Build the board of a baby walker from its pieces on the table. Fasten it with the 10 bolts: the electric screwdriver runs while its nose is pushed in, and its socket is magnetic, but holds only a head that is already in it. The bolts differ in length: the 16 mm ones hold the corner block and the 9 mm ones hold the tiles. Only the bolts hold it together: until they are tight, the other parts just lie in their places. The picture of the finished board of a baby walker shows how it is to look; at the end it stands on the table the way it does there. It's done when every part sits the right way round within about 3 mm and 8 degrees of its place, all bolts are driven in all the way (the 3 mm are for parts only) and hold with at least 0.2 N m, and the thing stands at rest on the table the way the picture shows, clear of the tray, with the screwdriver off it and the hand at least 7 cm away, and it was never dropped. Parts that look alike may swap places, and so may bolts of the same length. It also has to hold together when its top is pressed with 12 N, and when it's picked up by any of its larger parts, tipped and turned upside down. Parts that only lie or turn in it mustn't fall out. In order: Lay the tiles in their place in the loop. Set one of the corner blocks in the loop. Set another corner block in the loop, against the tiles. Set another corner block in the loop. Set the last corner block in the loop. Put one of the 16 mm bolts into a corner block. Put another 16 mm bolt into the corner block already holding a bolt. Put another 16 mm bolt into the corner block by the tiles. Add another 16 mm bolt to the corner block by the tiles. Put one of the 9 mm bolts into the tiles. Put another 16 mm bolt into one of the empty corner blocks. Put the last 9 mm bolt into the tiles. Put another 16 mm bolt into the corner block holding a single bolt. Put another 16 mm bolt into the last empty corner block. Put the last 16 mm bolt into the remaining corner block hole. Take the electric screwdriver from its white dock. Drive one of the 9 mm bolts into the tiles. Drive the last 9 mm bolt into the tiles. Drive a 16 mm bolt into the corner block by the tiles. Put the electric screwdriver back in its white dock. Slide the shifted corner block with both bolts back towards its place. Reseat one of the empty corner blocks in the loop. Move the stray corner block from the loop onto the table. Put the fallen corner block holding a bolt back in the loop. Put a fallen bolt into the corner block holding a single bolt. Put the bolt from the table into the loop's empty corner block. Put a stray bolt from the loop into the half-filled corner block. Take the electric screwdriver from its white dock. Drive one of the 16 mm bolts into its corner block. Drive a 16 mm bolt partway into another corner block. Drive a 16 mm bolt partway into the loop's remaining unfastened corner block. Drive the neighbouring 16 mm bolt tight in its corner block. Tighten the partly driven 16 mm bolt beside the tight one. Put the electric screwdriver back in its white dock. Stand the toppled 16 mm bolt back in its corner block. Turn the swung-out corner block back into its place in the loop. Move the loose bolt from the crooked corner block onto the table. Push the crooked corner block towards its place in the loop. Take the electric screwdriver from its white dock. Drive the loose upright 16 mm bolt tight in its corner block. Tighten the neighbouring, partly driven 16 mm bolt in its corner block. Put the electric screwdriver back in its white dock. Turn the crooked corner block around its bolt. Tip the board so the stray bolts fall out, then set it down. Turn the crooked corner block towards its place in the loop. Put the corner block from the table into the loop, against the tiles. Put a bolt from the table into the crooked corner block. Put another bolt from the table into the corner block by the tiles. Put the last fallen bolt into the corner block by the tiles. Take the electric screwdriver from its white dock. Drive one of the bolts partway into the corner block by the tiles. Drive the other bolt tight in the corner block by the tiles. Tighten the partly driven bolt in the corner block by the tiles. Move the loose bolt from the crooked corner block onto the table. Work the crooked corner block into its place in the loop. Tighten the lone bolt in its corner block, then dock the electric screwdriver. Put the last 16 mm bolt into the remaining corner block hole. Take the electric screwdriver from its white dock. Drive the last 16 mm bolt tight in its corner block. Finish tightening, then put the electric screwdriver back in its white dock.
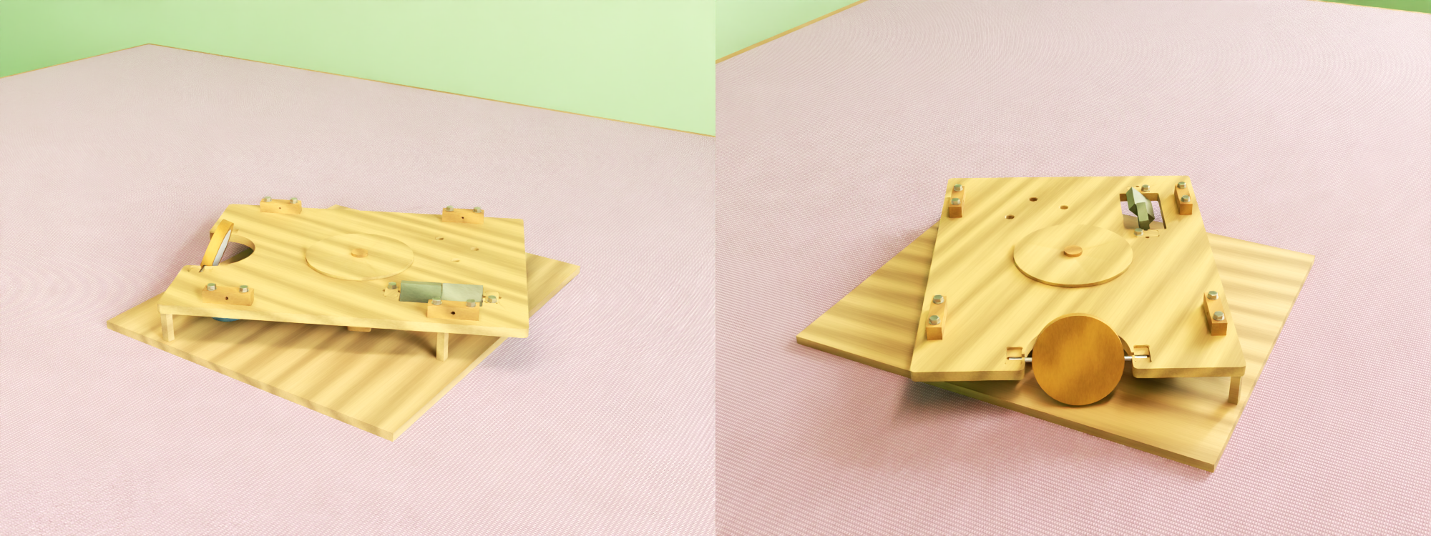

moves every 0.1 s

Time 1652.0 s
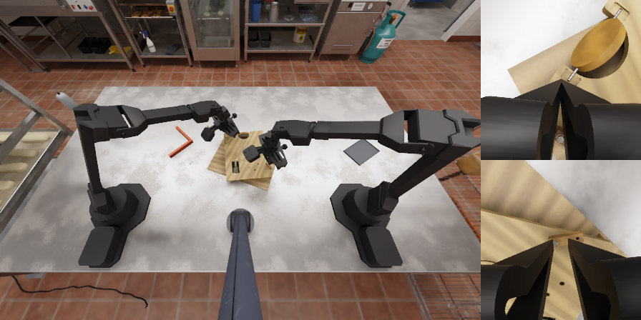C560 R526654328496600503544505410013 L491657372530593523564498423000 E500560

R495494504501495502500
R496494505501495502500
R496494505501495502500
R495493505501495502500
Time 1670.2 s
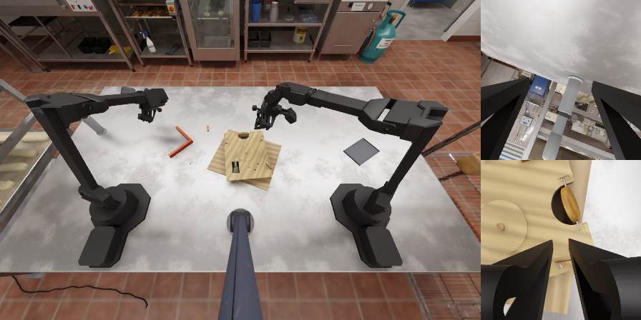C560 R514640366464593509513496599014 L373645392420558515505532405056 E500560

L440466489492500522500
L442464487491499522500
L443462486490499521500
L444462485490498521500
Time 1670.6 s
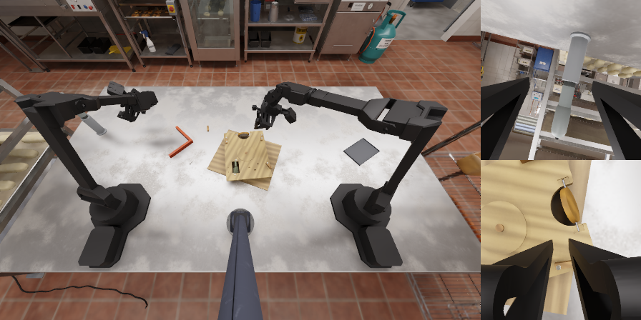C560 R513640366464593509513496599014 L355638388409540508499518402056 E500560

L443464484490498520500
L440467485490498519500
L442477488492499515500
L447488492494499510500
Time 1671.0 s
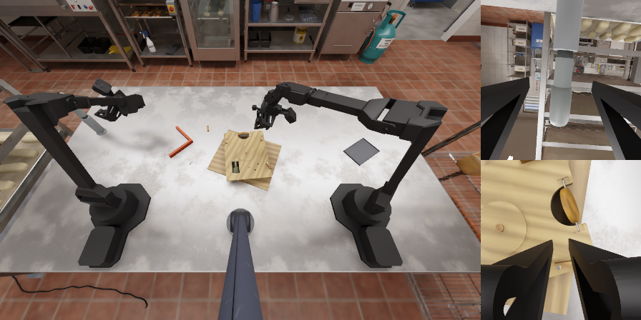C560 R513640366464593509513496599014 L336632383403522502499504400056 E500560

L458495496
L470499499
L482500501
hold
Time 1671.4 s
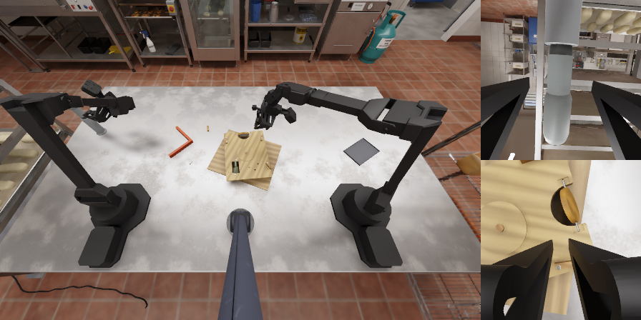C560 R513640366464593509513496599014 L327632382402520501500503400056 E500560

hold
hold
L499497501501501501500
hold
hold
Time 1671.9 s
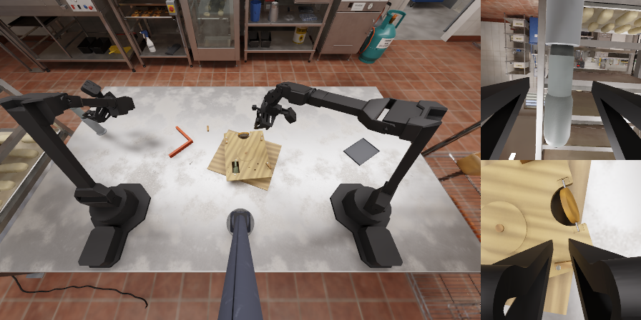C560 R513640366464593509513496599014 L326632383402520502499503400056 E500560

hold
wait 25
L497497501501500501488
L492497502
L484498502
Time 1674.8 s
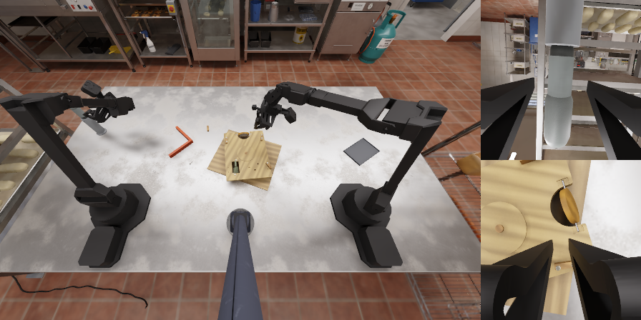C560 R513640366464593509513496599014 L326632383402520502499502400044 E500560

L474498503502500501500
L469498504
L471498504
L476497505
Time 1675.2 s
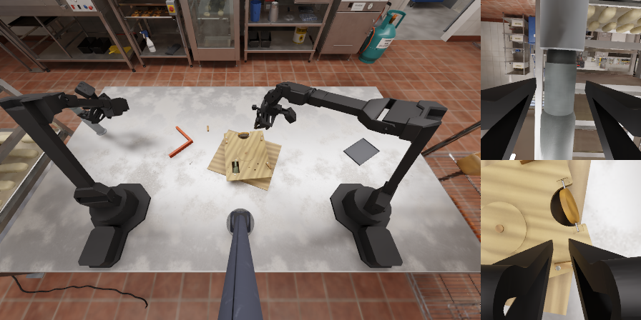C560 R513640366464593509513496599014 L318634382402519501499502400044 E500560

L483496505
L488495505
hold
L496494504502501501500
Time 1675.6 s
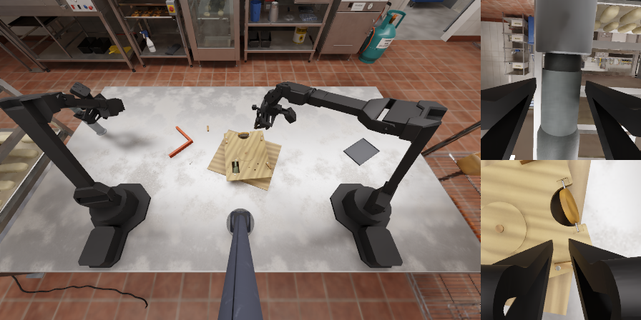C560 R513640366464593509513496599014 L313634382402519501499502400044 E500560

L498494504502501501460
L499494504502501501460
L499494503502501501460
hold
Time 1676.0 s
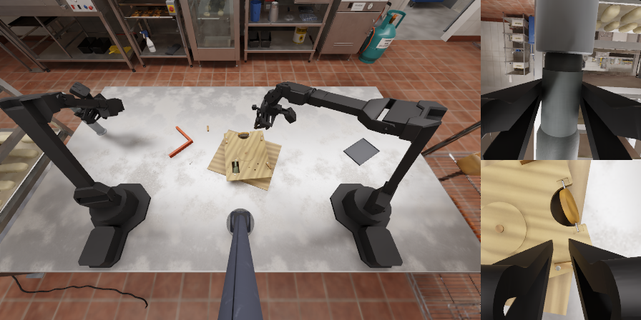C560 R513640366464593509513496599014 L313634383402519501499502400029 E500560

hold
hold
hold
hold
hold
hold
hold
hold
hold
hold
hold
hold
R497491503
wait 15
R497491503502500502500
hold
hold
hold
hold
hold
hold
hold
R498490503 L499490504
R502486503502502502500 L499477503504500502500
R507483505502505502500 L500461503505500502500
R513483509501510502500 L500445503
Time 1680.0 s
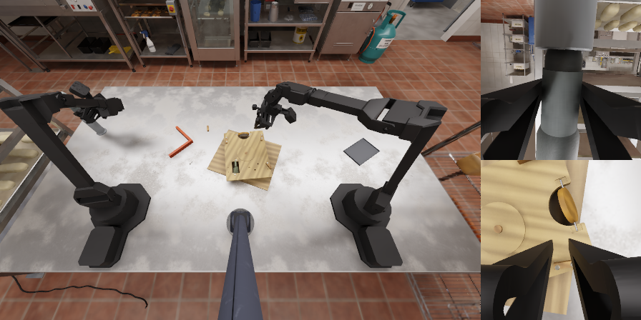C560 R514640367464593510516496599014 L313632383402520501499500400029 E500560

R519483514501514501500 L500429502507500503500
R524483519501518501500 L500419502
R528484521501520500500 L501416502507501503500
R530484522501522500500 L505416506507503503500
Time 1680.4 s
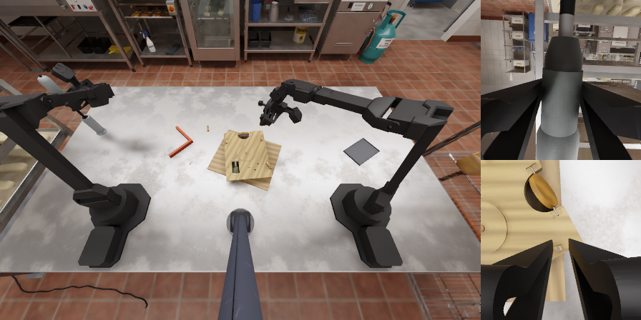C560 R521640372469594514535498594014 L313614383402519502498501400029 E500560

R531483521501522500500 L512424513507506503500
R532483520501522501500 L525446527507512504500
R533484518501522501500 L538466539507518504500
R532484518502522501500 L549477545507522504500
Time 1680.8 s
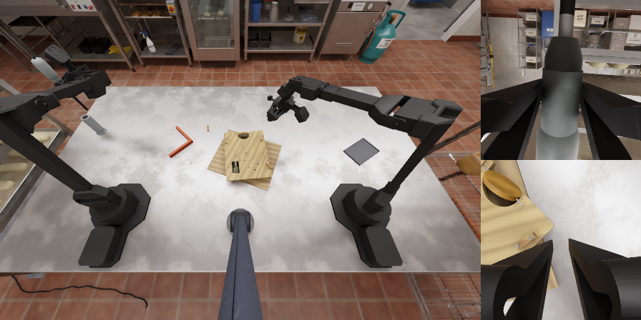C560 R532640378475595519558499581014 L320603391402517514486503401029 E500560

R531483517502522501500 L555479546507523504500
R527483516503520501500 L556479544508523504500
R524483514503517501500 L555479541507522504500
R518484511503512501500 L555481538507522504500
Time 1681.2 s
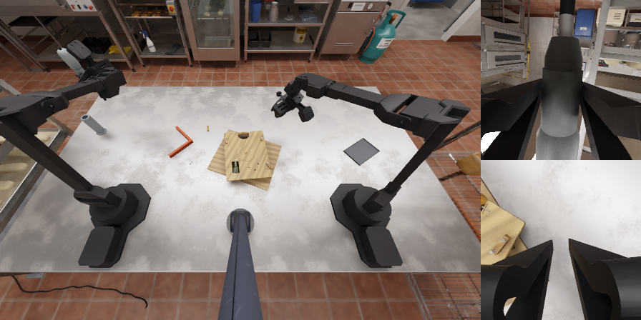C560 R540639383481595524575498566014 L338601405409514538462506408029 E500560

R513485507503508501500 L557482535506522503500
L560483533506522503500
L563484530506522502500
L565484527506522502500
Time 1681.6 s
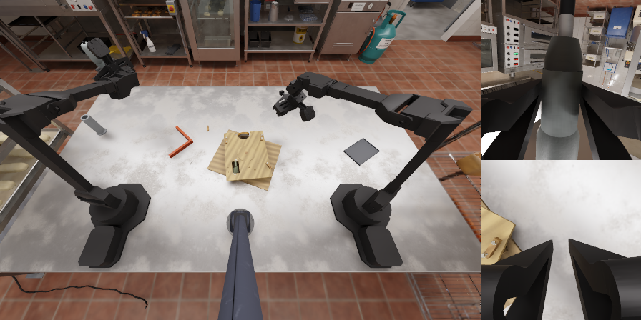C560 R542639384483595525578497563014 L357600414420511559442509419029 E500560

L566484525506521502500
L566485522505521502500
L566486519505521502500
L567486517505521501500
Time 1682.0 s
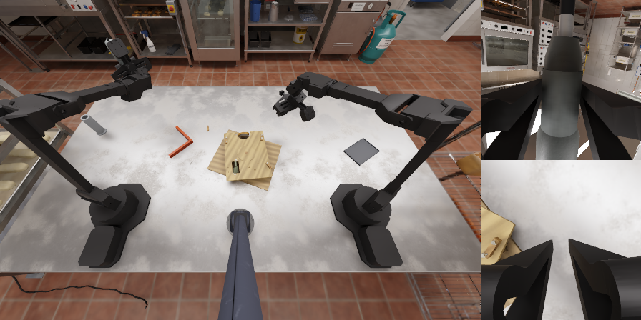C560 R542639384483595525578497563014 L377600421435509575425510434029 E500560

L568486514505521501500
L569485511505520501500
L570484508505520500500
L569483504505520500500
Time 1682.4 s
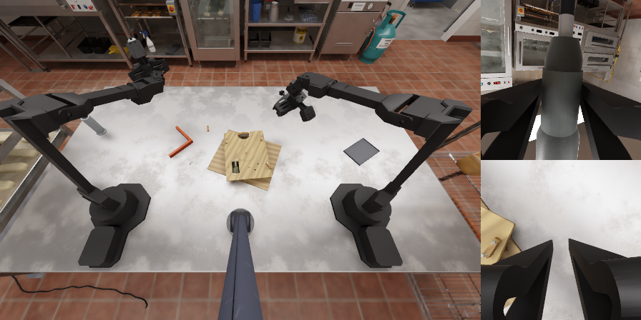C560 R542639384483595525578497563014 L398601424452508588413510452029 E500560

L568484501505520500500
L567485498504520500500
L567486495504520500500
L568487491504520500500
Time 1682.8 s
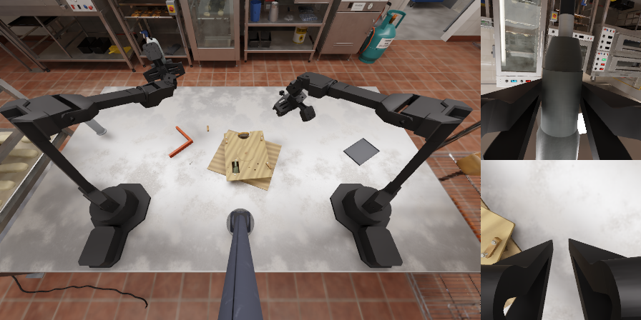C560 R542639384483595525578497563014 L419600423472507596405510472029 E500560

L569487488504519500500
L569489484503519500500
L568490482503519500500
L567489480503519500500
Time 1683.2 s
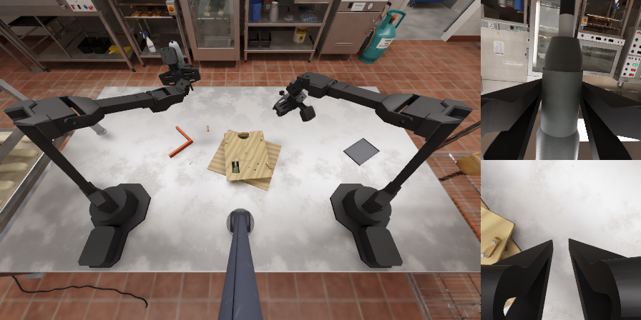C560 R542639384483595525578497563014 L441601418492506599401510492029 E500560

L566489479503519500500
L565489477503519500500
L565488475503519499500
L564487472502519499500
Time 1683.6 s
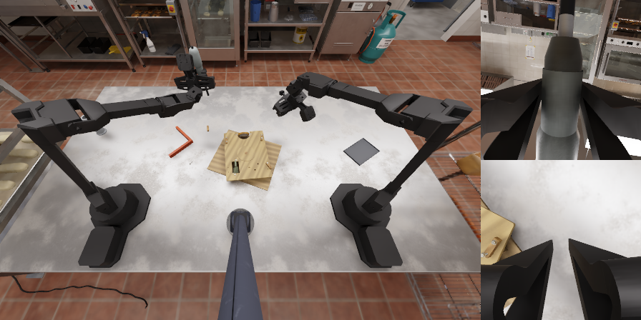C560 R542639384483595525578497563014 L461603411512507599401509512029 E500560

L562487468502519499500
L560487465502518500500
L558488463503518499500
L557488462502518499500
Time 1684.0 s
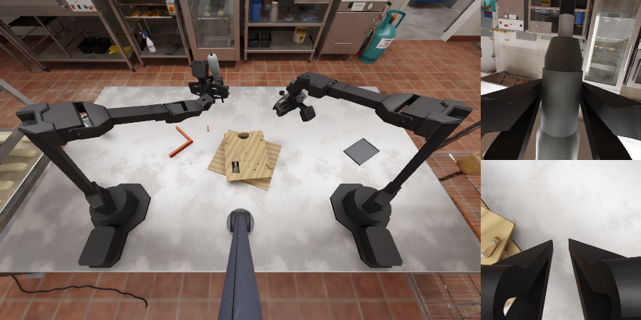C560 R542639384483595525578497563014 L479604400531509595405508531029 E500560

L555488460502518499500
L553489457502518500500
L552489454502518500500
L551489452502518500500
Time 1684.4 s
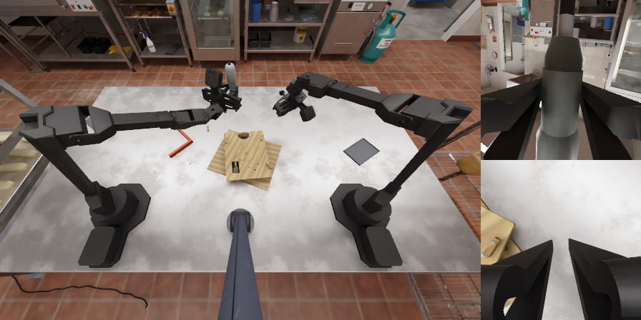C560 R542639384483595525578497563014 L496605386549510587413507548029 E500560

L549490451501518500500
L547490451501517499500
L545489450501517499500
L543489449501517499500
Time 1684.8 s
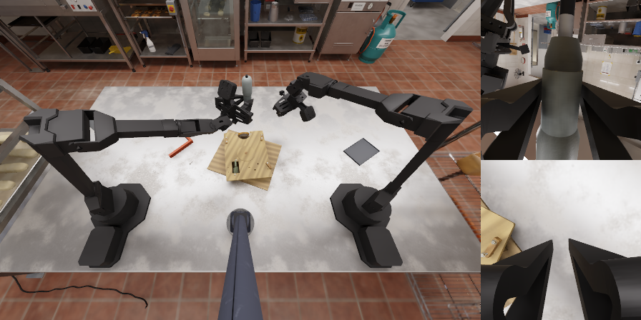C560 R542639384483595525578497563014 L510608370564513576423506564029 E500560

L541489446501517500500
L539489444501517500500
L537490443501517500500
L535491441501517499500
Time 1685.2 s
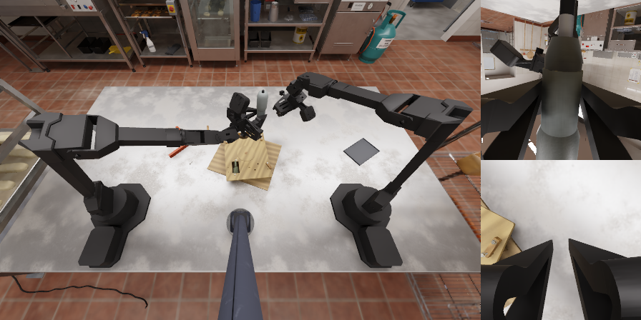C560 R542639384483595525578497563014 L522610353576517562436505577029 E500560

L533491442501517499500
L529491445501516499500
L524492451501514500500
L516496462501510500500
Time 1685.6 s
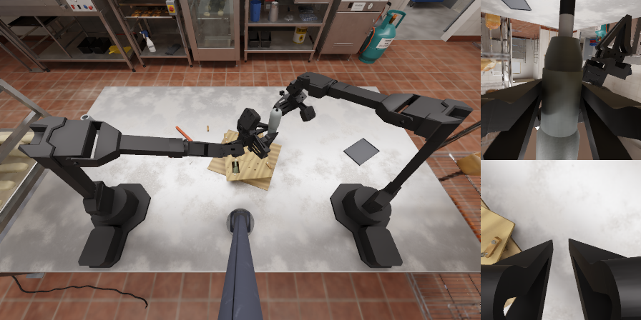C560 R542639384483595525578497563014 L530613335585520548450504586029 E500560

L509500474501506500500
L504503486501503499500
L501505494
hold
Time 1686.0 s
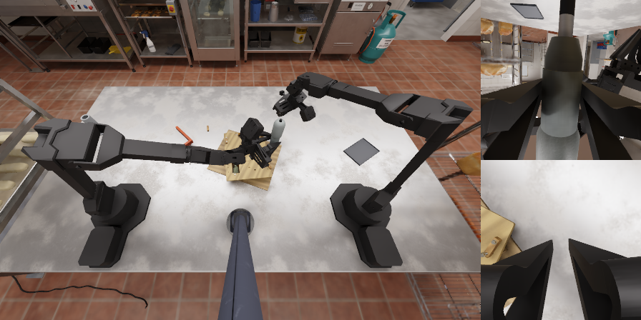C560 R542639384483595525578497563014 L532617330587522545453504588029 E500560

L500494500
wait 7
R500486501
R495489502502499502500
R490492502502496502500
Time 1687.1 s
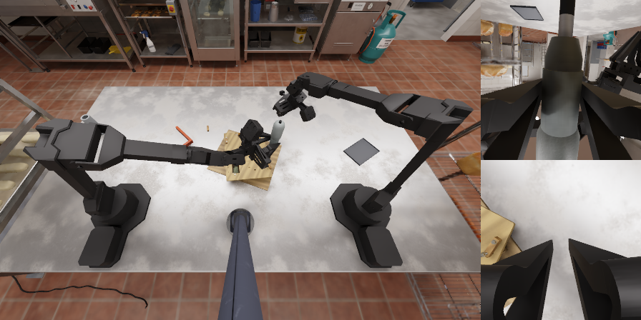C560 R542639384483595525578497563014 L531618330587522545453503588029 E500560

R483494499502492502500
R477497496502488502500
R472499492502484503500
R469499490503481503486
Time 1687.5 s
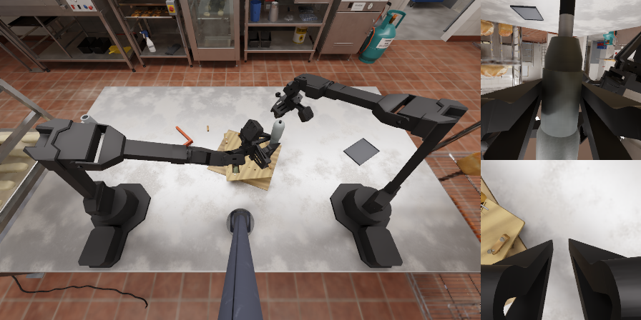C560 R538640382480595523570498571014 L531618330587522545453503588029 E500560

R467498488503479504500
R466498486503478504500 L501488500
R465498485503478504500
R464498485503479504500
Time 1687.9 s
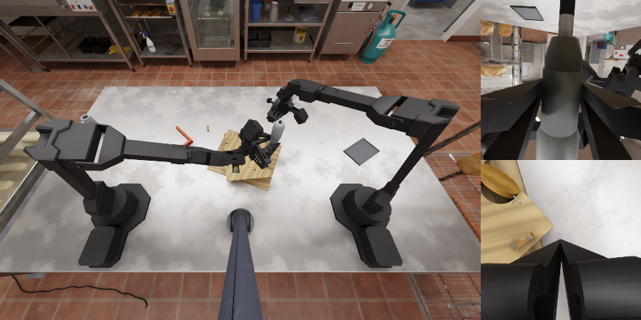C560 R529643377473595518550498587000 L531618330587522545453503588029 E500560

R464498485504479504500
R465498484504479505500
R466499484504479505500
R468502484504480505500
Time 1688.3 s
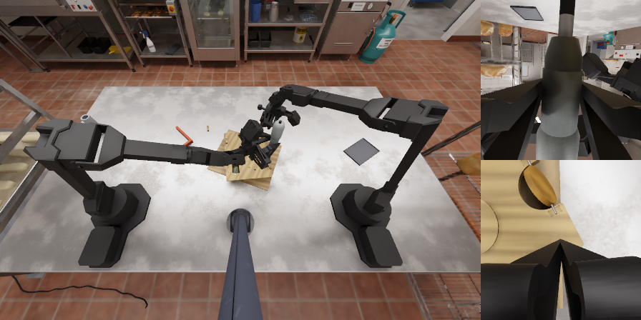C560 R519645371467594513527496596000 L531618330587522545453503588029 E500560

R475512487503484504500
R484523490502490503500
R493526494500495502500
R499523496
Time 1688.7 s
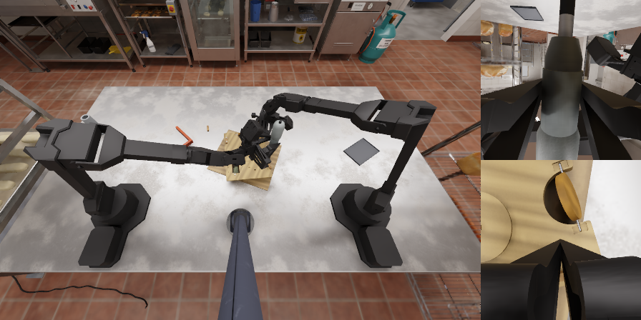C560 R513652367464593509513495599000 L531618330587522545453503588029 E500560

R499515499
R499509500
R499506500501500500500
R500504500
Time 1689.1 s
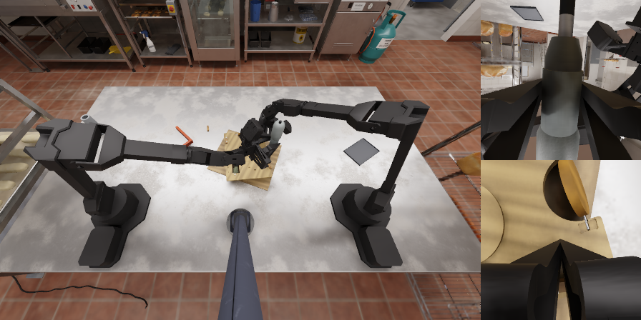C560 R514657366464593509512496599000 L531618330587522545453503588029 E500560

R500504500500500500500
R501505499500500499500
R502506498
R502508497499500498500
R503508497
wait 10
